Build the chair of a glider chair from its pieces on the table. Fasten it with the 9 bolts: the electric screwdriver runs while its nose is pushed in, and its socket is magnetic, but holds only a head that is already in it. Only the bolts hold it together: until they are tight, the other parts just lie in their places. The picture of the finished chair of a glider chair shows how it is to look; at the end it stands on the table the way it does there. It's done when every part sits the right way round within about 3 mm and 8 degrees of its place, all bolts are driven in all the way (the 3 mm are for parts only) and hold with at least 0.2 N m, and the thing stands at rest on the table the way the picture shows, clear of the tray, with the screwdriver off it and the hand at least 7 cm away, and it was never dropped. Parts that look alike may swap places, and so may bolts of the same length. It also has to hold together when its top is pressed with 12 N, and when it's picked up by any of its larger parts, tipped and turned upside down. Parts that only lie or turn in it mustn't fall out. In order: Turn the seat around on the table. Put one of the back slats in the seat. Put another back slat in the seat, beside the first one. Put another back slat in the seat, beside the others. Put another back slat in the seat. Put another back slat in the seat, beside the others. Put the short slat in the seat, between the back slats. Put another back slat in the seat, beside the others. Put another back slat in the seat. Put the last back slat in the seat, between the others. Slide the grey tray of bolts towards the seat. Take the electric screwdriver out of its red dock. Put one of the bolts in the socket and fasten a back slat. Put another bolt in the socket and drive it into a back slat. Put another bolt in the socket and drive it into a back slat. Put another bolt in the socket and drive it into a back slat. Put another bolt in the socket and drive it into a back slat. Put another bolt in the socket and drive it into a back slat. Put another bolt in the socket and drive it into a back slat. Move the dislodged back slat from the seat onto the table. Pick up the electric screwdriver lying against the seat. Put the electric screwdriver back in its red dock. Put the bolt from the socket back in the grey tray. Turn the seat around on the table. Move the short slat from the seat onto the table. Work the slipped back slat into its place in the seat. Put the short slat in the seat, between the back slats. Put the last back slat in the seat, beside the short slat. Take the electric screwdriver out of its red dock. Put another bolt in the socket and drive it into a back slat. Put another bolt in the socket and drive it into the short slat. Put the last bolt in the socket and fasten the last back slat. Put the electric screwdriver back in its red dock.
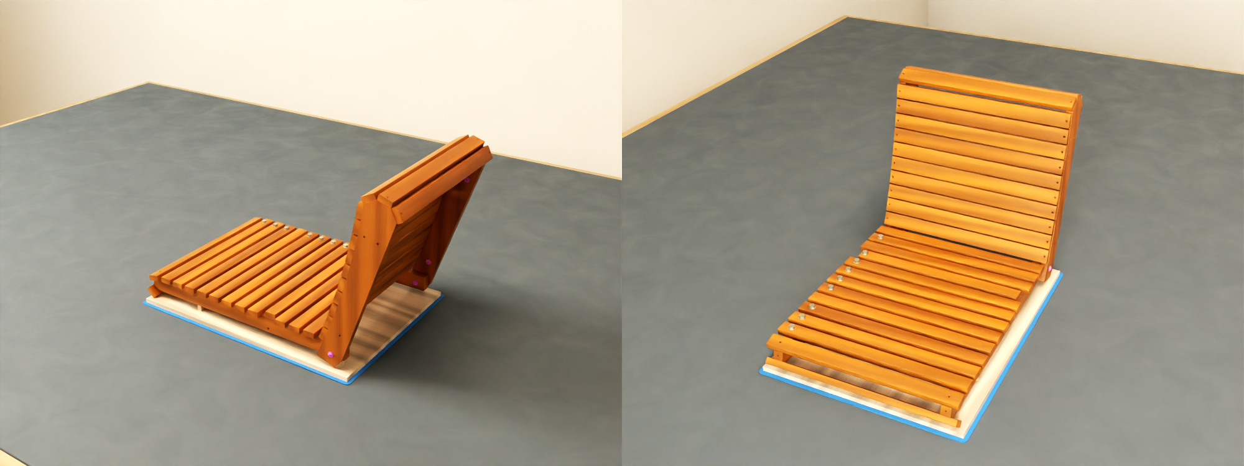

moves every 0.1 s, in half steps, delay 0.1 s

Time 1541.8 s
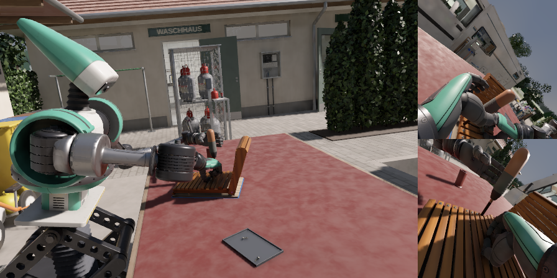C513 R496612536512595530561469573000t518536606i518558608m506543574r490540566l479539559e477554420 L498576569510500401401507490066t515494625i521413626m504412625r488412621l473410609e395589577

hold
Rt500499501
hold
hold
